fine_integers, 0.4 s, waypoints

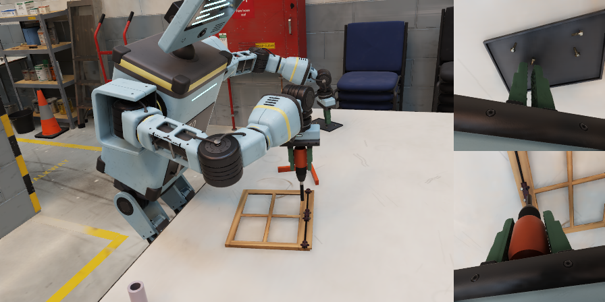R 481 -67 194, 0 1 -100, -98 -21 0, 38. L 401 695 29, 7 5 -100, -56 83 0, 7. Base. Camera 775 -1096 755, -41 81 -42, 91 41 -11
48109,-6725,19369,-24409,19698,63,3789,40073,69488,2943,-8901,29224,399,728,0,0,0

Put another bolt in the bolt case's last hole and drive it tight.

48183,-6766,19532,-24491,19595,41,0,39992,69671,2743,-8915,29201,442,864,-87,-13,0
